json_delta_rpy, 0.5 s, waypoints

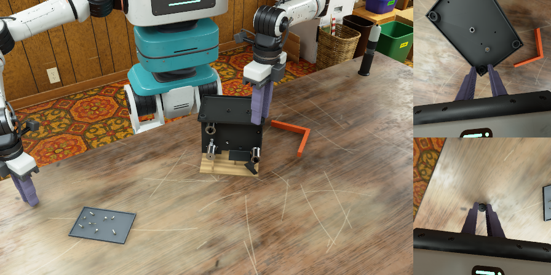R 406 -553 17, 0 0 -100, 83 55 0, 19. L 528 72 209, 0 -1 -100, -52 85 -1, 29. Base. Camera 1245 -359 798, -73 28 -63, 37 93 -1

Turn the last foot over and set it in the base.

{"right": {"position": {"x": -1.0, "y": 0.6, "z": 8.9}, "grip": 0.00}, "left": {"position": {"x": 0.4, "y": -1.0, "z": 8.1}, "rotation": {"roll": 0.0, "pitch": -0.2, "yaw": 0.1}}, "base": {"forward": 0.1, "left": 0.0, "turn_left": 0.0}}
